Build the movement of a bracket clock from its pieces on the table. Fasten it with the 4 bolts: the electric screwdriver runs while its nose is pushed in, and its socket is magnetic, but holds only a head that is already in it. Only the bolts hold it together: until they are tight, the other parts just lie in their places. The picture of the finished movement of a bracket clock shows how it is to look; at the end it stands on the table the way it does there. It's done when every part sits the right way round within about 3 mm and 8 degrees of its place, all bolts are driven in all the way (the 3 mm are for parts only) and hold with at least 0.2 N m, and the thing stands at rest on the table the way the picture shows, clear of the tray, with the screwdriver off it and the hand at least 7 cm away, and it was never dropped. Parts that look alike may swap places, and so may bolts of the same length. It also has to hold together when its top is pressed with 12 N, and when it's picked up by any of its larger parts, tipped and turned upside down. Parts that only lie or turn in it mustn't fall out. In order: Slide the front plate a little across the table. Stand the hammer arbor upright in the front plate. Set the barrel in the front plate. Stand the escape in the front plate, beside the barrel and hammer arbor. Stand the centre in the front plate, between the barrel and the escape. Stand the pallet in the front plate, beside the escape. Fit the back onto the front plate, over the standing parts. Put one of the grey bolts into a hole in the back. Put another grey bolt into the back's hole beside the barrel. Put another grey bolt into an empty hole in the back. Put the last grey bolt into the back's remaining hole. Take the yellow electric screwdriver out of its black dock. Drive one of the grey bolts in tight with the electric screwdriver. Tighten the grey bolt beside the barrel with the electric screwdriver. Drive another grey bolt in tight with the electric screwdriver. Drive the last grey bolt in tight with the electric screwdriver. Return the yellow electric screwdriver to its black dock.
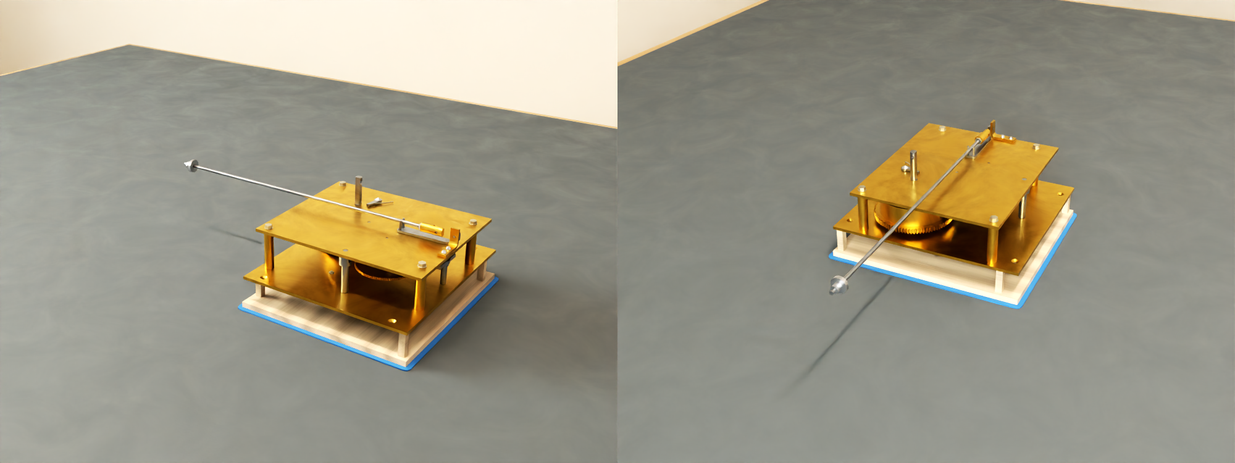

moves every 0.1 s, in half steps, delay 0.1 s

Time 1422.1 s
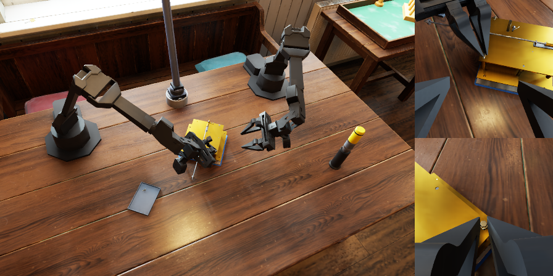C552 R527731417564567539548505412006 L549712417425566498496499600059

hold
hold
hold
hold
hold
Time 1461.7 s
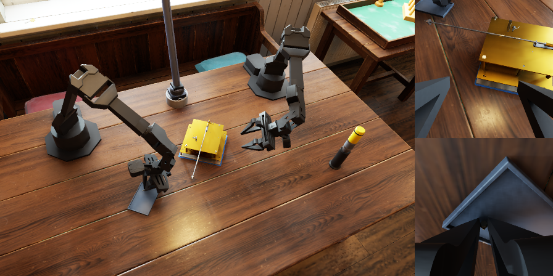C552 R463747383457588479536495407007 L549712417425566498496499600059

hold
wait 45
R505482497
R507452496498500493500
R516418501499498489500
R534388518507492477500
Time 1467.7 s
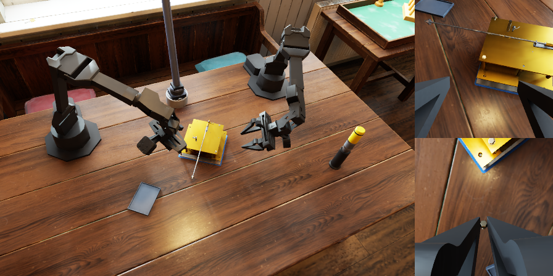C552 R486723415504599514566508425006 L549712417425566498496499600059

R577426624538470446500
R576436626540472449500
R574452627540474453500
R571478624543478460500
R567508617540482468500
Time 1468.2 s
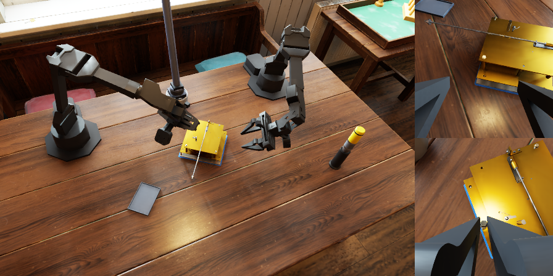C552 R498716436524589540581504442006 L549712417425566498496499600059

R555538591533488478500
R539554561525494486500
R522556533
R511546513
R505526505
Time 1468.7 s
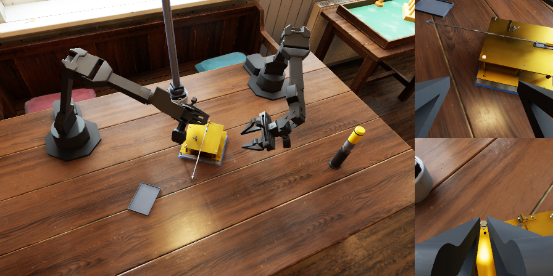C552 R509723456532572562588501453006 L549712417425566498496499600059

R503508503
R506490502501502496500
R506478500502502494500
hold
R506478500500500494500
R506478500500500494500
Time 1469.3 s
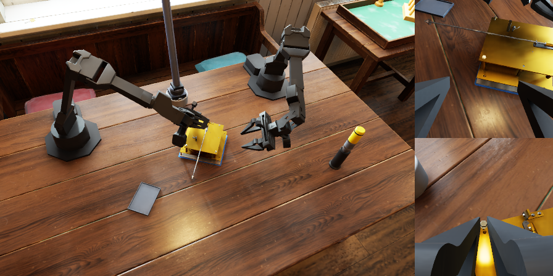C552 R509726456533571562588501452006 L549712417425566498496499600059

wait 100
R506484500
R504500499504500495500
R504512499
R502520499505502497500
R503516497505504497500
hold
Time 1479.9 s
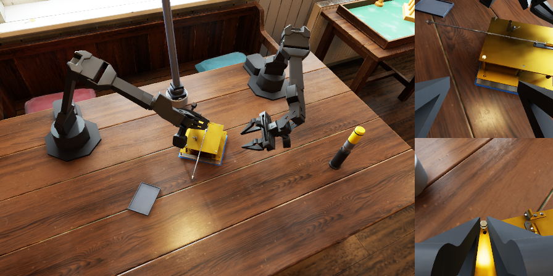C552 R509728456533570563588500453006 L549712417425566498496499600059

R505494497503502497500
R505482497
R504476499502500494500
hold
hold
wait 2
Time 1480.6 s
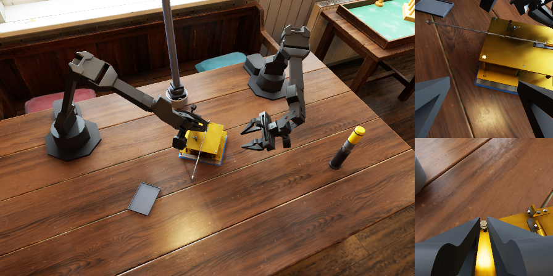C552 R509730456534568565588501453006 L549712417425566498496499600059

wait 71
R507478498
R507478496499502496500
R510478493
R511478491500504494500
hold
hold
R509478496500500494500
hold
hold
hold
hold
hold
hold
R506484500499500496500
R506496502501500498500
R506502502500500500500
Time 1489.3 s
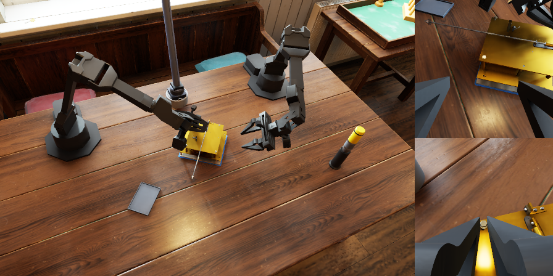C552 R510730456535568564588500452006 L549712417425566498496499600059

hold
R506498502
hold
hold
hold
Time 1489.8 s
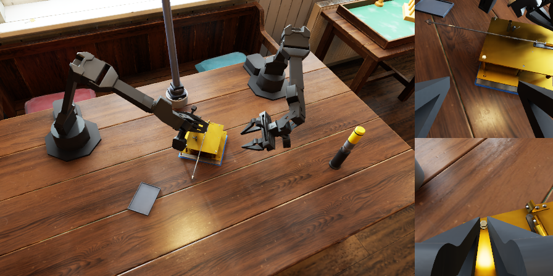C552 R510731456534569564588501452006 L549712417425566498496499600059

hold
hold
hold
hold
hold
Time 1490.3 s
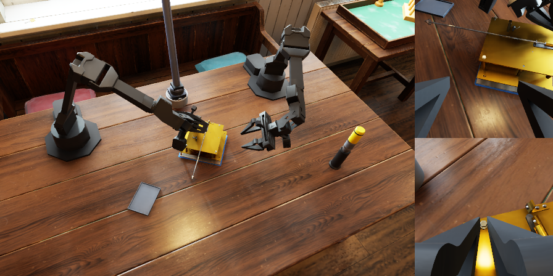C552 R510731456534569564588501452006 L549712417425566498496499600059

hold
R504496499
hold
hold
hold
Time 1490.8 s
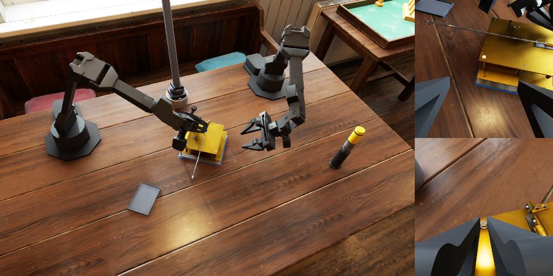C552 R510731456534569564588501452006 L549712417425566498496499600059

hold
hold
hold
hold
hold
hold
hold
R504496501
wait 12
R505496504501498498500
hold
hold
R503496503
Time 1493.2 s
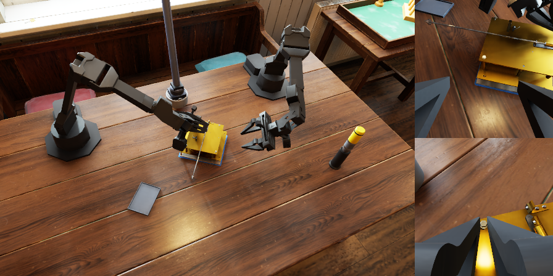C552 R510731456534568564588501452006 L549711417425566498496499600059

hold
hold
hold
hold
hold
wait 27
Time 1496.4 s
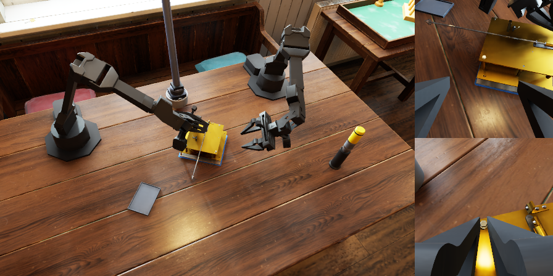C552 R510731456534568565588501452006 L549711417425566498496499600059

hold
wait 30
R504484501
R509466498500500494500
R507456498498500491500
R506456502499498489500
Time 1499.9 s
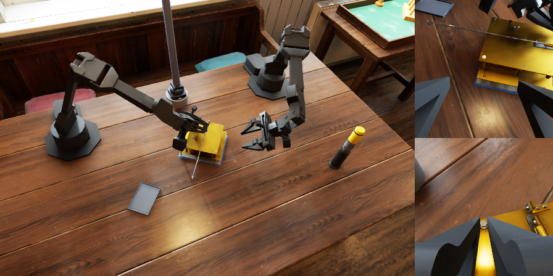C552 R510731456534569565588502452006 L549711417425566498496499600059

hold
hold
R504468501
R506472500
R506476500500500494500
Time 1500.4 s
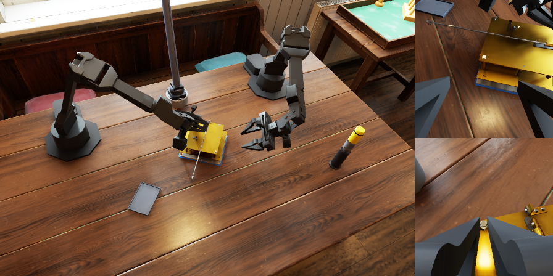C552 R510730456534568565588501453006 L549711417425566498496499600059

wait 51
R506480500
R506486502501500496500
R504490501501500498500
hold
R504488501
R506482500501500496500
R506478500
hold
hold
R507478498500502494500
hold
hold
hold
hold
R506482500
R506490502501500496500
R504492501501502498500
hold
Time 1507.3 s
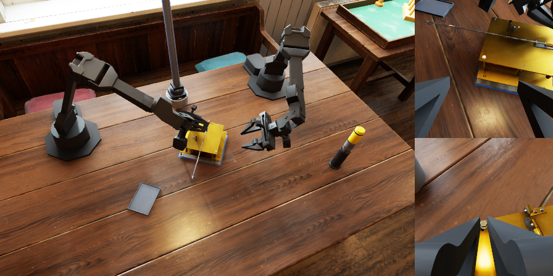C552 R510730456534568565588500453006 L549711417425566498496499600059

R504488501501502498500
R504482501499500496500
R504480501
R504478501
R506478502
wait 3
R506482502
R505488504501500496500
R505492504
R505492504501500498500
R505488504
R506480502501500496500
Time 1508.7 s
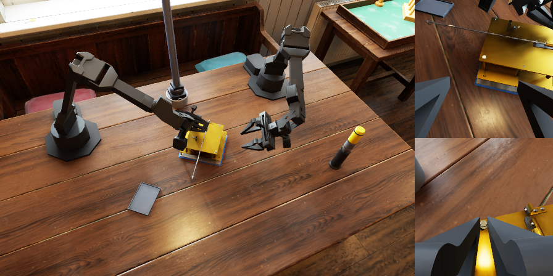C552 R510730456534569564588501453006 L549711417425566498496499600059

R506476502500500494500
R506474502
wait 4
R506476502
R505486504499500496500
R505496504501500498500
hold
hold
R505494504
hold
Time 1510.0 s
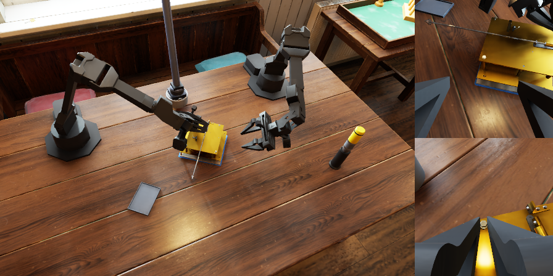C552 R510731456534569564588501453006 L549711417425566498496499600059

hold
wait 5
R504494501499500498500
R502498499498500499500
R502500499
hold
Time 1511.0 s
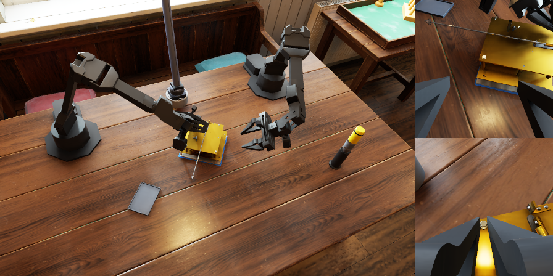C552 R510731456533569564588501453006 L549711417425566498496499600059

hold
hold
hold
hold
hold
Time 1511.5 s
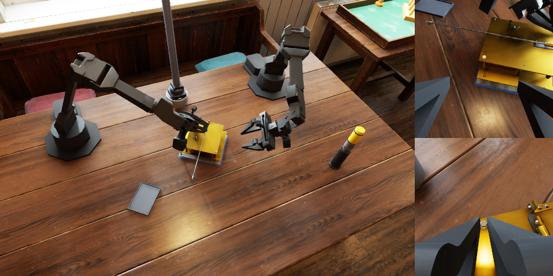C552 R509731456533569564588502453006 L549711417425566498496499600059

hold
hold
hold
hold
hold
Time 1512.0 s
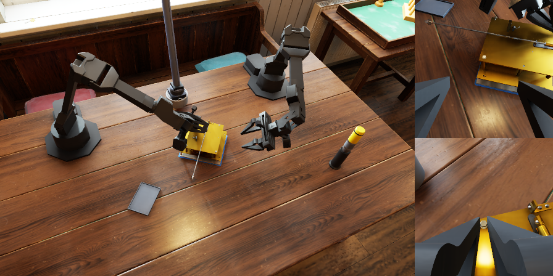C552 R509731456533569564588502453006 L549711417425566498496499600059

hold
hold
hold
hold
hold
hold
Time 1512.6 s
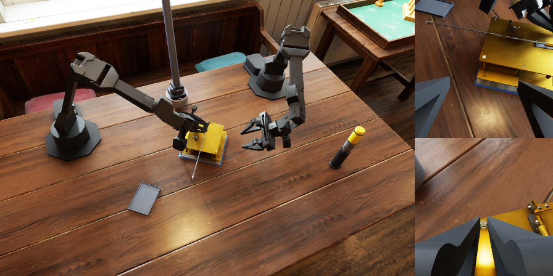C552 R509731456533569564588502453006 L549711417425566498496499600059

hold
hold
hold
hold
hold
hold
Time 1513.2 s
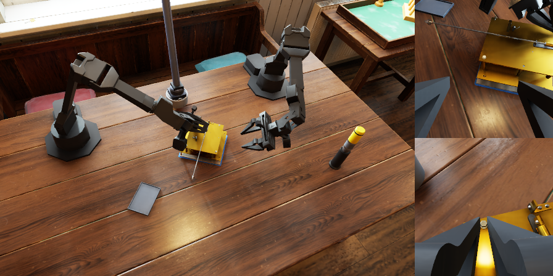C552 R509731456533569564588502453006 L549711417425566498496499600059

hold
hold
hold
hold
hold
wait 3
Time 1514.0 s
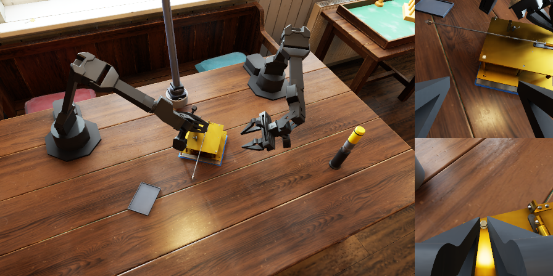C552 R509731456533569564588502453006 L549711417425566498496499600059

hold
hold
hold
hold
hold
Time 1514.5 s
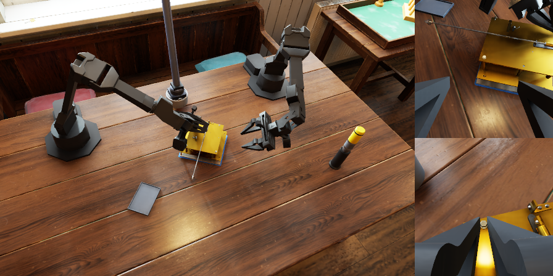C552 R509731456533569564588502453006 L549711417425566498496499600059

hold
hold
hold
hold
hold
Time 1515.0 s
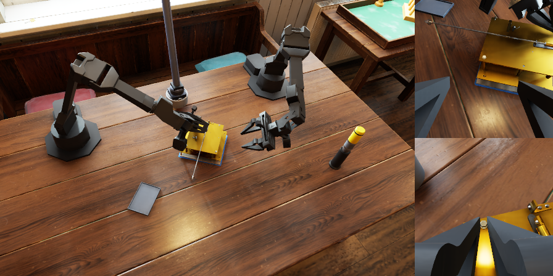C552 R509731456533569564588502453006 L549711417425566498496499600059

hold
hold
hold
hold
hold
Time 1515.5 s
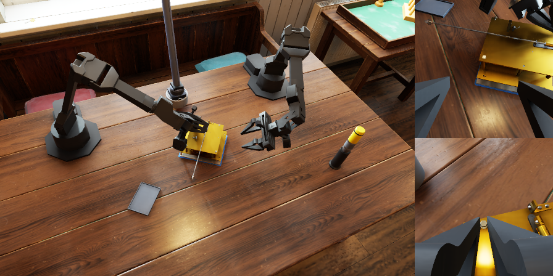C552 R510731456533569564588502453006 L549711417425566498496499600059

hold
hold
hold
hold
hold
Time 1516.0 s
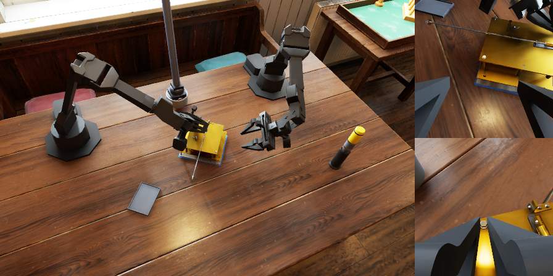C552 R510731456533569564588502453006 L549711417425566498496499600059

R502496499501500498509
hold
hold
hold
hold
